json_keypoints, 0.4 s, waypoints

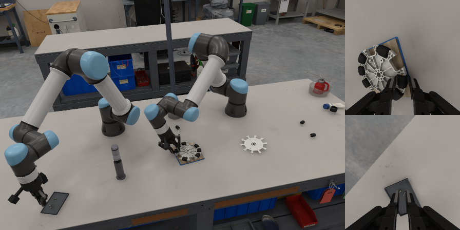R 607 -718 76, 0 0 -100, -71 -70 -1, 13. L 379 -81 39, 7 38 -92, -17 -90 -39, 28. Camera 1388 -263 958, -82 14 -56, 20 98 -4
{"right": {"points": [606.5, -718.3, 195.6, 618.8, -706.1, 75.7, 595.1, -729.6, 75.5]}, "left": {"points": [369.8, -127.0, 149.9, 374.4, -103.0, 29.9, 382.7, -59.3, 48.7]}}

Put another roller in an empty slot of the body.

{"right": {"points": [606.5, -718.3, 195.6, 618.8, -706.1, 75.7, 595.1, -729.7, 75.5]}, "left": {"points": [371.9, -92.2, 180.6, 374.7, -74.3, 58.7, 387.1, -23.4, 79.5]}}
